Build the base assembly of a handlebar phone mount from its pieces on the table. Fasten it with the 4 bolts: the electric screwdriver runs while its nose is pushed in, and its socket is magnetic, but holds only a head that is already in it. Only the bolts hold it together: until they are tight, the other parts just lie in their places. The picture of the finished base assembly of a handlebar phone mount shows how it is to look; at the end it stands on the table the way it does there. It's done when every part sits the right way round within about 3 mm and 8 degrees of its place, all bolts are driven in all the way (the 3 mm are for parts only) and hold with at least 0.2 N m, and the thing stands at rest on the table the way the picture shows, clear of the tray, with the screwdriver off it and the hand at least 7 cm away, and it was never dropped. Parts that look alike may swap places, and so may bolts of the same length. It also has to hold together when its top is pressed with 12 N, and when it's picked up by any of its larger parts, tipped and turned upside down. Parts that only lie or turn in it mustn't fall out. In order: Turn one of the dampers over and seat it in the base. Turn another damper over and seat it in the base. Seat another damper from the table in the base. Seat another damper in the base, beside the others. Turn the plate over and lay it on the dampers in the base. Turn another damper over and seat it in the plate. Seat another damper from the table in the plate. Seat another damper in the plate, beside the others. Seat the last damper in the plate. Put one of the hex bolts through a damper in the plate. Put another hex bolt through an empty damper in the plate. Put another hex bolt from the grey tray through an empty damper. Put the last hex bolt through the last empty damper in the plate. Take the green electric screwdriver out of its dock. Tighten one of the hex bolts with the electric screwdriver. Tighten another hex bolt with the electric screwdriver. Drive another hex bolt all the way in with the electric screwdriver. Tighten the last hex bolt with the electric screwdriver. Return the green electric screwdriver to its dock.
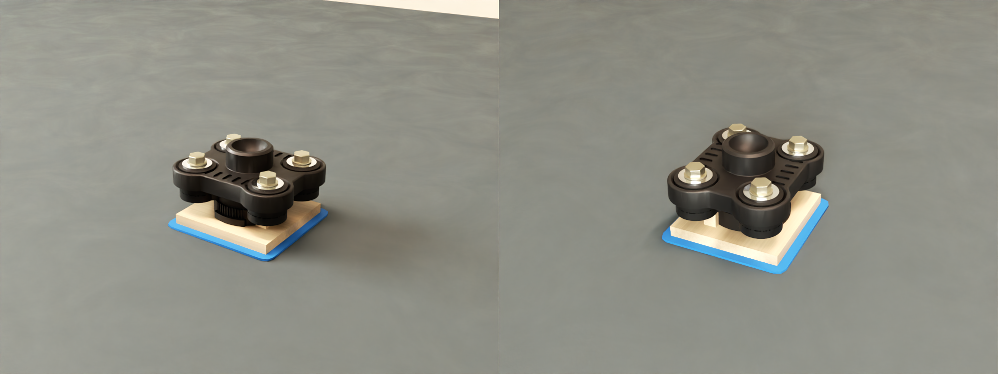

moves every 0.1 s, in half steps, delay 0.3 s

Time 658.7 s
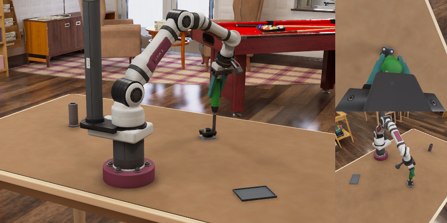C517 R541630751482594530584498555032

hold
hold
hold
hold
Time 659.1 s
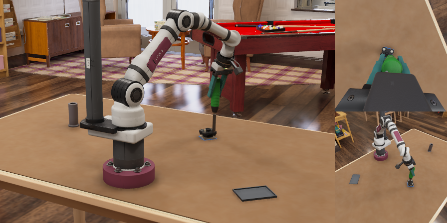C517 R541630751482594530584498555032

hold
hold
hold
hold
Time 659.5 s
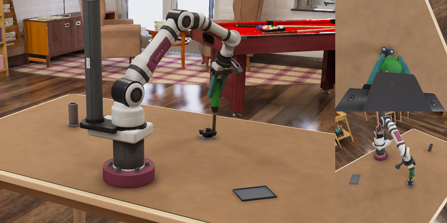C517 R541630751482594530584498555032

hold
hold
hold
hold
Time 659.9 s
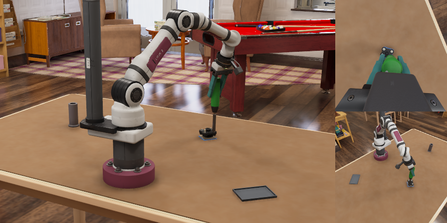C517 R540630751482594530584498555032

hold
hold
hold
hold
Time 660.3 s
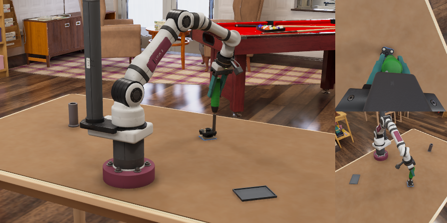C517 R541630751482594530584498555032

hold
hold
hold
hold
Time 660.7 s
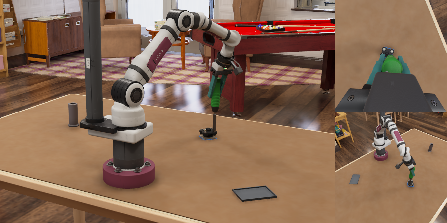C517 R540630751482594530584498555032

hold
hold
hold
hold
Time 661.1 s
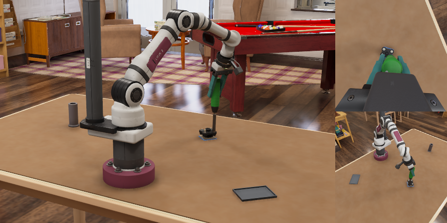C517 R541630751482594530584498555032

hold
hold
hold
hold
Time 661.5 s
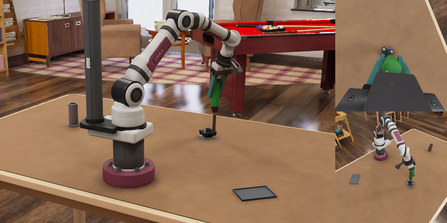C517 R540630751482594530584498555032

hold
hold
hold
hold
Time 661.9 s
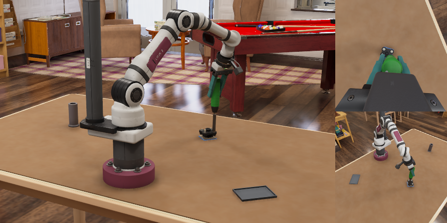C517 R541630751482594530584498555032

hold
hold
hold
hold
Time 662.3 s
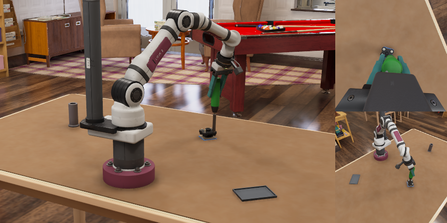C517 R540630751482594530584498555032

hold
hold
hold
hold
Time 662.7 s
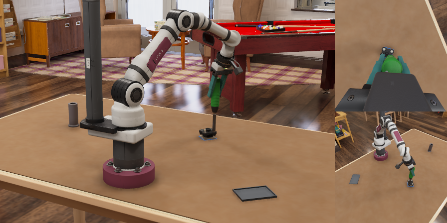C517 R541630751482594530584498555032

hold
hold
hold
hold
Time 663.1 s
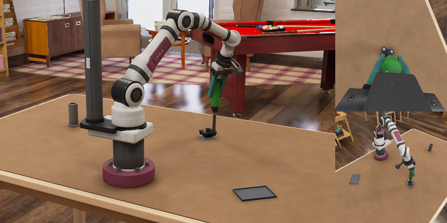C517 R541630751482594530584498555032

hold
hold
hold
hold
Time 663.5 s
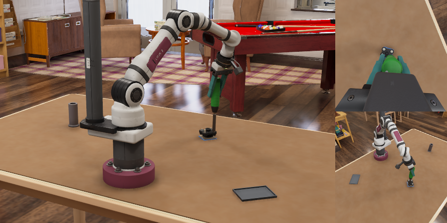C517 R541630751482594530584498555032

hold
hold
hold
hold
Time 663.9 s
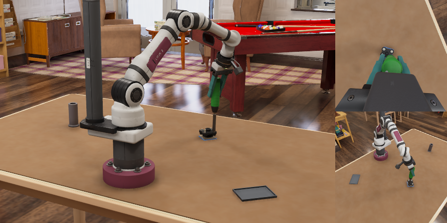C517 R541630751482594530584498555032

hold
hold
hold
hold
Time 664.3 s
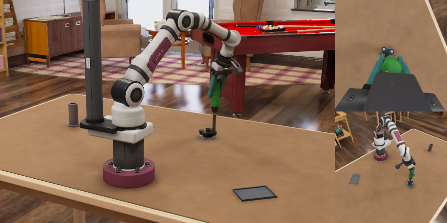C517 R540630751482594530584498555032

hold
hold
hold
hold
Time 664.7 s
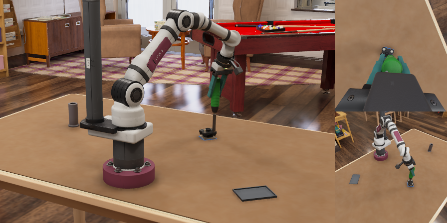C517 R541630751482594530584498555032

hold
hold
hold
hold
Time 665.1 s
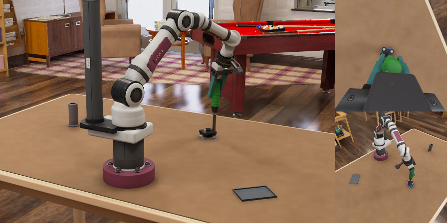C517 R540630751482594530584498555032

hold
hold
hold
hold
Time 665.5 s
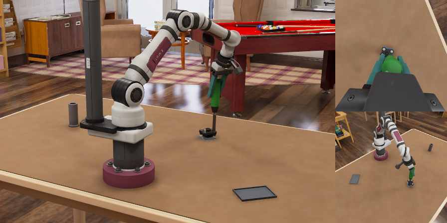C517 R541630751482594530584498555032

hold
hold
hold
hold
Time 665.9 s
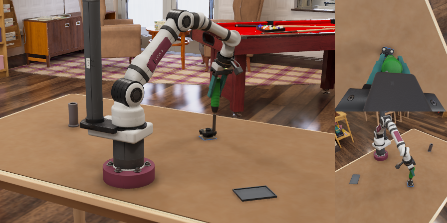C517 R541630751482594530584498555032

hold
hold
hold
hold
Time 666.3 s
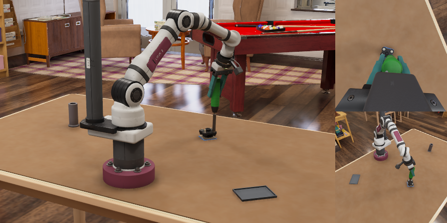C517 R541630751482594530584498555032

hold
hold
hold
hold
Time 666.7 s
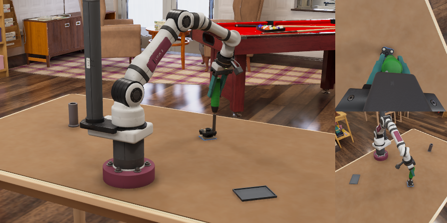C517 R541630751482594530584498555032

hold
hold
hold
hold
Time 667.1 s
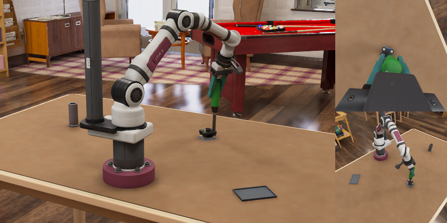C517 R541630751482594530584498555032

hold
hold
hold
hold
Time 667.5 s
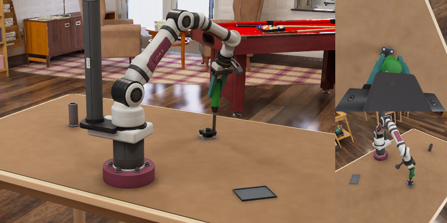C517 R541630751482594530584498555032

hold
hold
hold
hold
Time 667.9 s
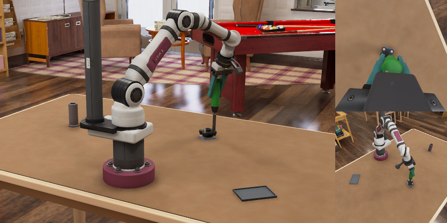C517 R540630751482594530584498555032

hold
hold
hold
hold
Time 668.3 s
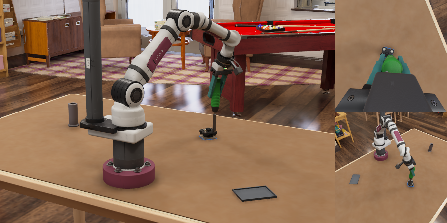C517 R541630751482594530584498555032

hold
hold
hold
hold
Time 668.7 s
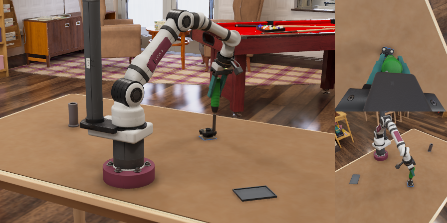C517 R540630751482594530584498555032

hold
hold
hold
hold
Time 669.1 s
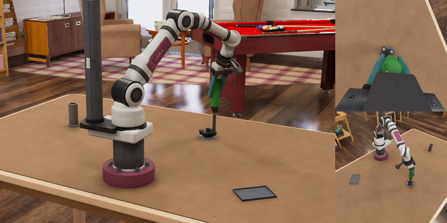C517 R541630751482594530584498555032

hold
hold
hold
hold
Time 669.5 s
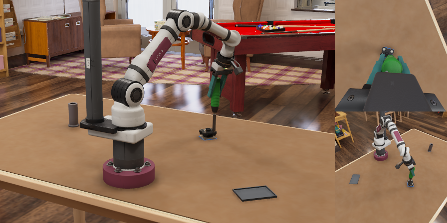C517 R541630751482594530584498555032

hold
hold
hold
hold
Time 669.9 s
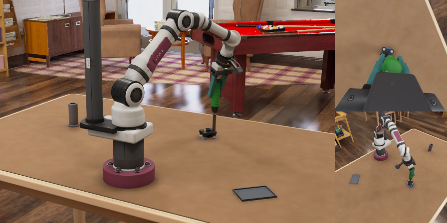C517 R541630751482594530584498555032

hold
hold
hold
hold
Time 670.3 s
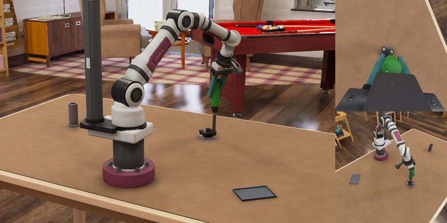C517 R541630751482594530584498555032

hold
hold
R498518499501500498500
R485518493506494489500
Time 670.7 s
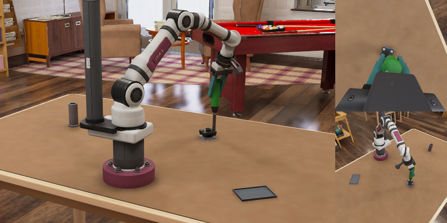C517 R541630751482594530584498555032

R470518484512486477500
R461520477516488470500
R460522474516494470500
R460522474516496471500
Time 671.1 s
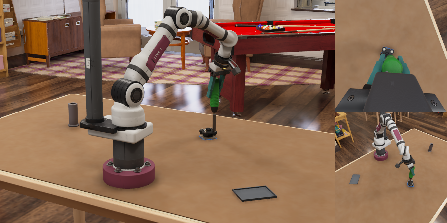C517 R537630750489593534581488558032

R460524474515498473500
R463524477514498475500
R467518479511498478500
R480514483504500489500
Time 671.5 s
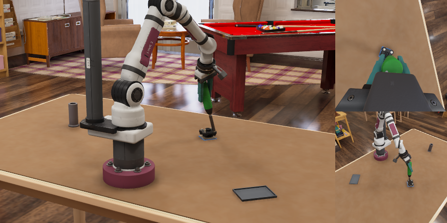C517 R529633745509588547574462556032

R493512489
R498510493
hold
hold
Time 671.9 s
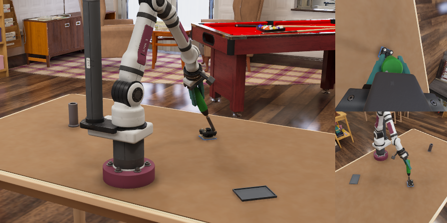C517 R525635742519582554569450553032

hold
hold
hold
hold
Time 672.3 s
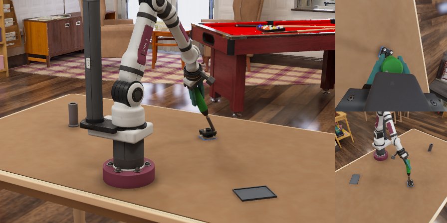C517 R525635742518582554569450553032

hold
hold
hold
hold
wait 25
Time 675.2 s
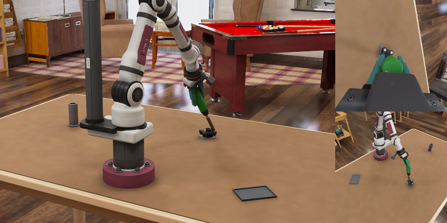C517 R525635742518582554569450553032

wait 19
R496508494
R492506491
R491498495494500504500
R500480500492500510500
R509470505491500514500
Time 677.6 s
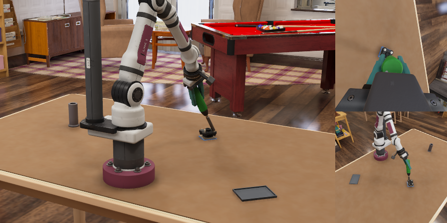C517 R524635742518582554569450553032

R510472508489502515500
R510482509489504515500
R509484511491504516500
R507486511491504516500
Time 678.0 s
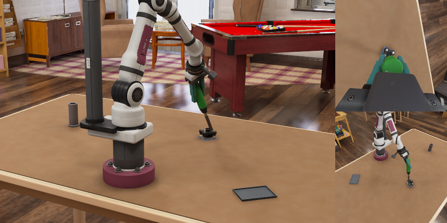C517 R525631742511587548573460556032

R508488509491502514500
R510490509491502514500
R510492509491504516500
R511494510490504518500
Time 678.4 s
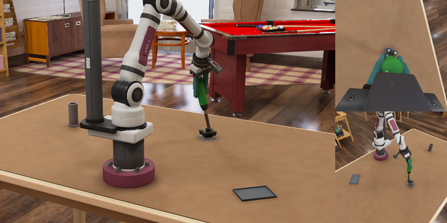C517 R527627744500592539579476557032

R515496513490504518500
R515496513491504516500
R511498510494502513500
R508498507498502508500
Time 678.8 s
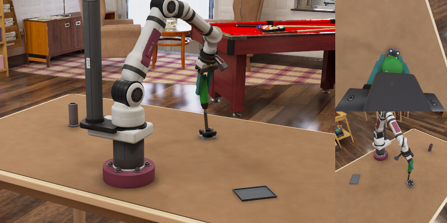C517 R529626746490594532582489556032

hold
hold
hold
hold
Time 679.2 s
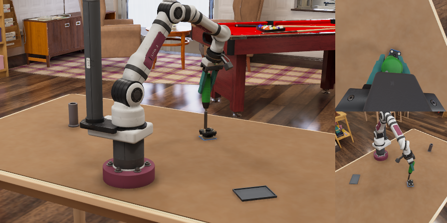C517 R531625748483594529584499555032

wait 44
R497500501
R496500505
R496502507
R497508503
R500510500
